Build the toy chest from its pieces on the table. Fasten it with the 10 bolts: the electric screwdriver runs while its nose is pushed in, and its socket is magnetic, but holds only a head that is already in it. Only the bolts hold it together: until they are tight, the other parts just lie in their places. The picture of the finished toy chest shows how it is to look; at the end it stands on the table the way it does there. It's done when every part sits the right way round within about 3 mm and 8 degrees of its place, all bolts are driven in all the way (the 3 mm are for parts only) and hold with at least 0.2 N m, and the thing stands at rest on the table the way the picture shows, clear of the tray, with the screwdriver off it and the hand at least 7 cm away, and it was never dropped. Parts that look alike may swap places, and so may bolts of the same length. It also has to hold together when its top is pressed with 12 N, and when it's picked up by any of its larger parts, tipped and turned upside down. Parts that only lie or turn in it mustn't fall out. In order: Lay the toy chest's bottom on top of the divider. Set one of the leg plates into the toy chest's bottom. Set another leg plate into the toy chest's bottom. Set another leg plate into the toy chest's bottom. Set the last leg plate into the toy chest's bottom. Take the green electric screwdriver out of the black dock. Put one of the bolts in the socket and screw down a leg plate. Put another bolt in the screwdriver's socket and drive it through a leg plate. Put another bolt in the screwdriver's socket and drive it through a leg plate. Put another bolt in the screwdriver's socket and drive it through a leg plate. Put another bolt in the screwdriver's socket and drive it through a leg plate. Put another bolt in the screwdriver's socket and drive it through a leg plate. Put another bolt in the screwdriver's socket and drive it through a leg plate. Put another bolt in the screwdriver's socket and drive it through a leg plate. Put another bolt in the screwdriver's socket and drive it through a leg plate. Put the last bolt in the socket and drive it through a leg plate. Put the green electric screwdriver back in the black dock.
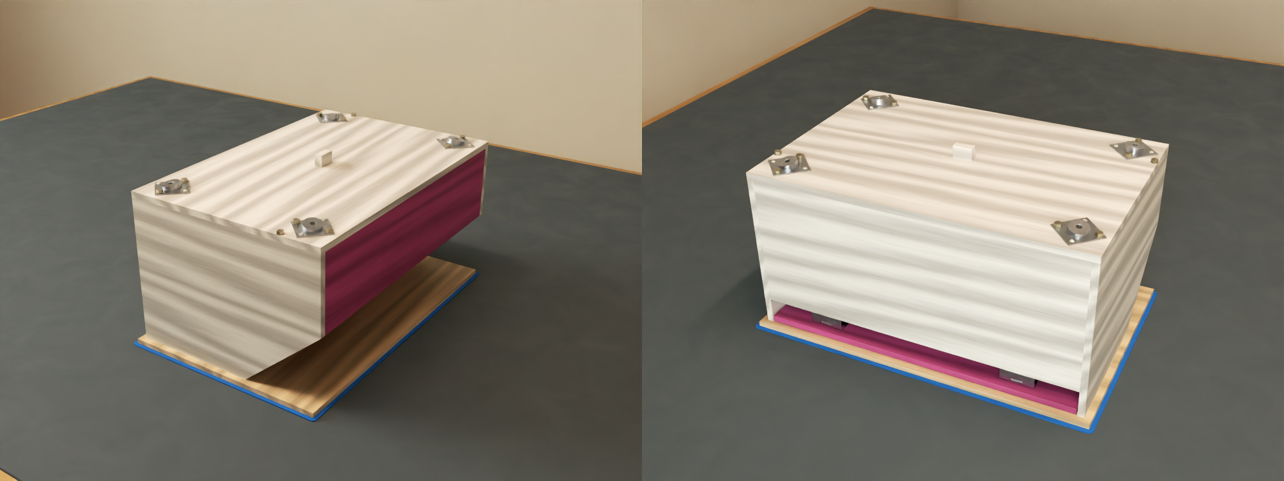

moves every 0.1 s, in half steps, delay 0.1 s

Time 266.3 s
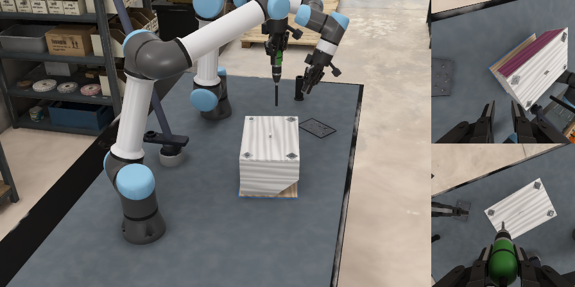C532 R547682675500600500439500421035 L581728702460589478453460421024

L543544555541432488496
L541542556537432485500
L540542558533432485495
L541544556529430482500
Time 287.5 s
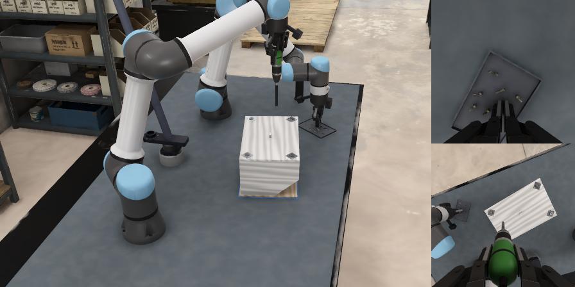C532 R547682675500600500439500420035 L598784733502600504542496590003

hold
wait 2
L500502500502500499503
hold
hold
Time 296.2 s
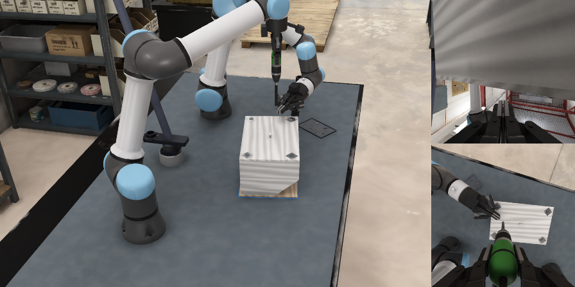C532 R546682675500600500498500400035 L550737681440511421579500439001

hold
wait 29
R501500502
R502502504
R505506506
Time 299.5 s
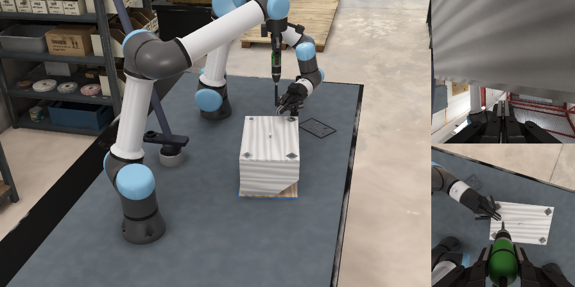C532 R546682676500600500498500400035 L550737681439511421579500439002

R507510510
R506514513
R505514511
R505512506
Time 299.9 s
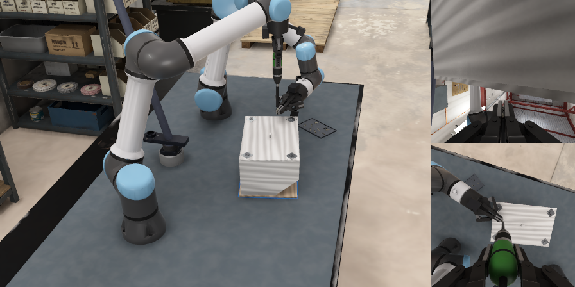C532 R548685678500600500498500400035 L550737681439511421579500439002

R503506503
R501502502
hold
hold
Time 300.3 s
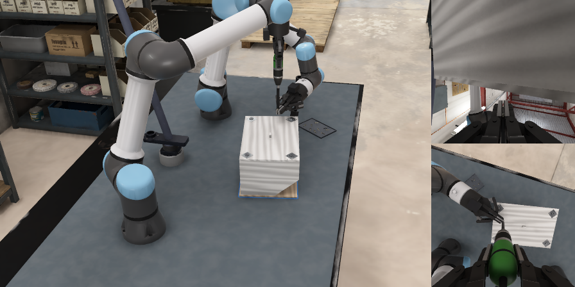C532 R548687678500600500498500400035 L550737681440511421579500439002

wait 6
R500500500
R500504500500506500500
R500504500500522500500
R500502500500534500500
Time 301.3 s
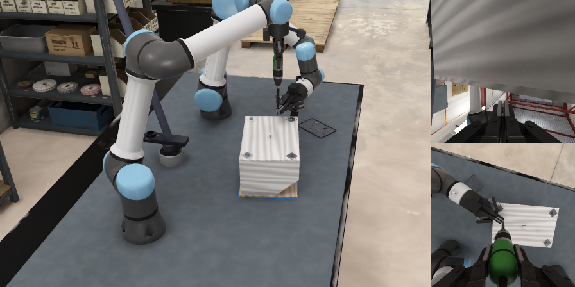C532 R548687678500600500491500400035 L550737681439511421579500439002

R500500500500538500500
R500500500500538500500
R500500500500538500500
R500500500500538500500
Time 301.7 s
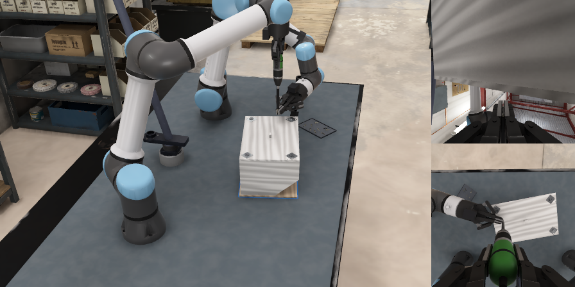C532 R548687678500600500462500407035 L550737681440511421579500439002

R499500498500538500500
R500500500500538500500
R502500499500538500500
R503500501499538498500
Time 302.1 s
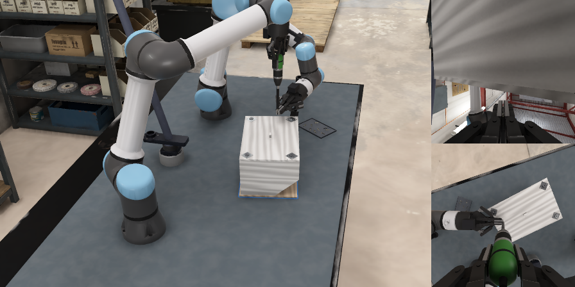C532 R548687678500600500437500422035 L550737681440511421579500439002

R500500500499538498500
R498500501500540500500
R498500501500540500500
R498500501500538500500
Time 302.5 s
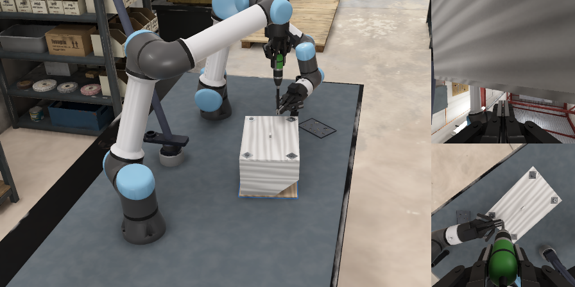C532 R548687678500600500417500444035 L550737681439511421579500439001

R500500500500538500500
R500500500502538499500
R500500500502538499500
R500500500500530500500
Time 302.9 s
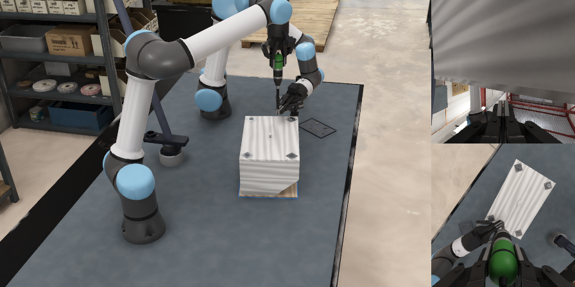C532 R548687678500600500405500470035 L550737681440511421579500439001

R502500499500506500500
R500500500500492500500
R500500500500498500500
R500500500500504500500
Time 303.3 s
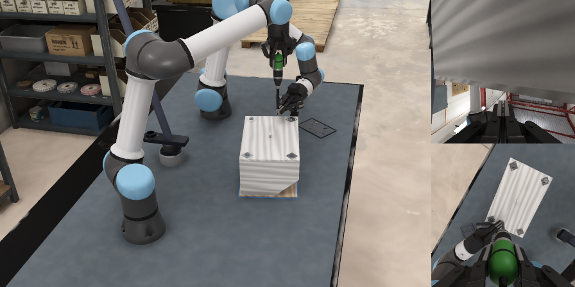C532 R548687678500600500404500473035 L550737681440511421579500439002

R500500500500500500500
R500498500500496500500
R500498500500496500500
hold
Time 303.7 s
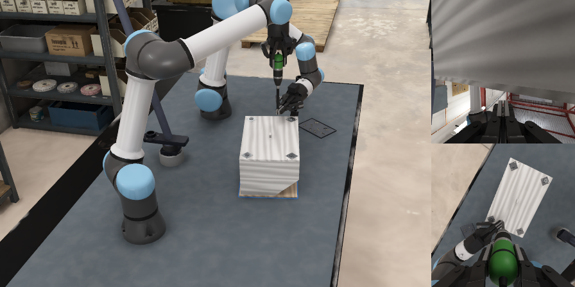C532 R548687678500600500404500472035 L550737681440511421579500439002

R500500500
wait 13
R500498500
R500496500
R500494500
hold
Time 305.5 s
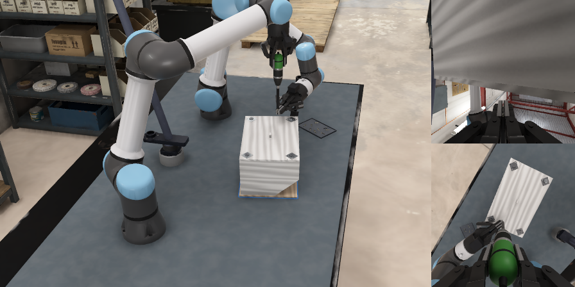C532 R548687678500600500404500471035 L550737681440511421579500439002

R498496501
hold
hold
hold
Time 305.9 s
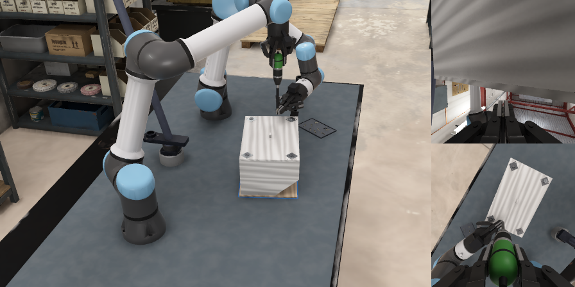C532 R548686678500600500404500471035 L550737681439511421579500439002

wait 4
R500500500
R500504500500498500500
R500504500500484500500
R500502500500468500500
R500500500500462500500
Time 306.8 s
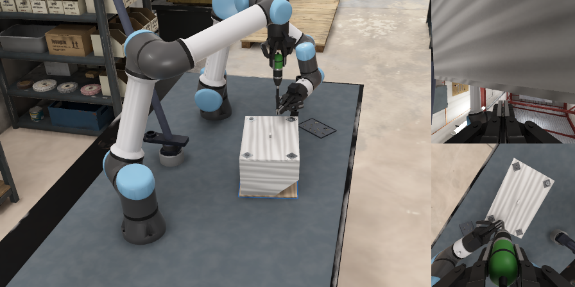C532 R548687678500600500408500460035 L550737681440511421579500439002

R500500500500462500500
R500500500500462500500
R499500498500460500500
R499500498500460500500
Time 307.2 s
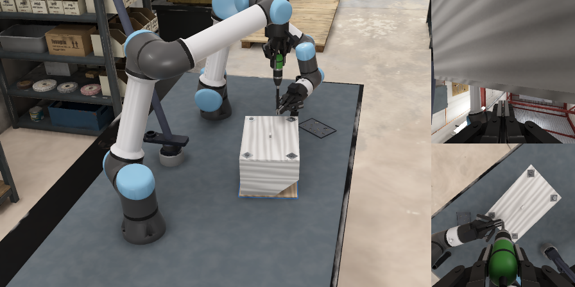C532 R548687678500600500424500435035 L550737681440511421579500439002

R500500500500462500500
R502500499500462500500
R503500501500462500500
R501500502500462500500
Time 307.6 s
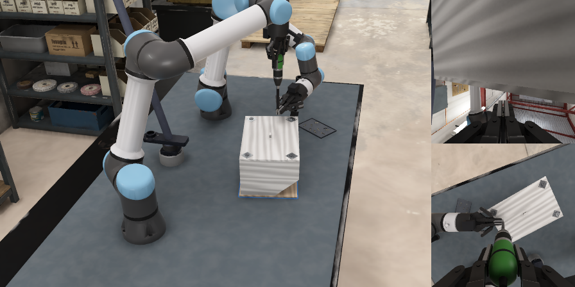C532 R548687678500600500446500416035 L550737681440511421579500439002

R499500503500462500500
R498498501499462498500
R498498501500462500500
R499498498500462500500
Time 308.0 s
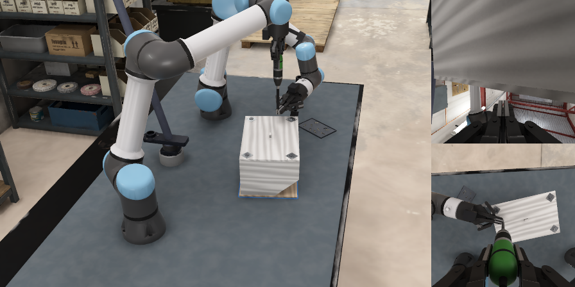C532 R548687678500600500472500404035 L550737681440511421579500439001

R499500498500460500500
R499500498500462500500
R502500499498466501500
R502502499498486501500
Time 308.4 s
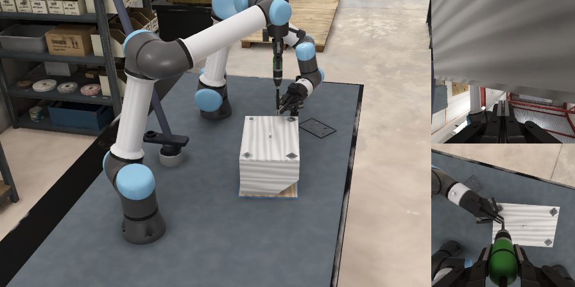C532 R548688678500600500500500400035 L550737681440511421579500439001

R500502500500506500500
R500502500500506500500
R500500500498496501500
R500500500500498500500
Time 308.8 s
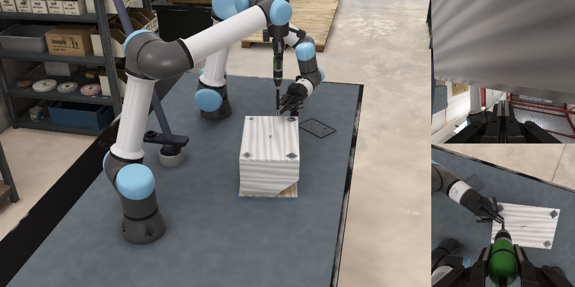C532 R548688678500600500500500400035 L550737681440511421579500439001

R497500499500504500500
R500500500
hold
hold
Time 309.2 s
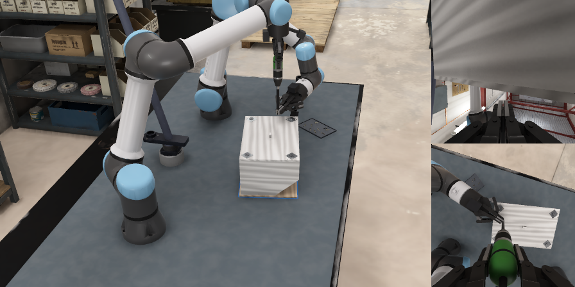C532 R548688678500600500498500400035 L550737681439511421579500439001

hold
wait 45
L500500500500500500514
L500500500500500500507
hold
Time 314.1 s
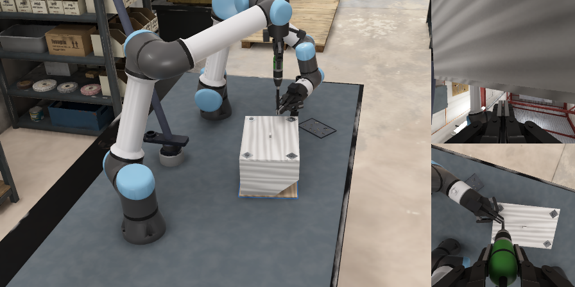C532 R548688678500600500498500400035 L550737681440511421579500439021

hold
hold
hold
R500496500 L503500503499500498500
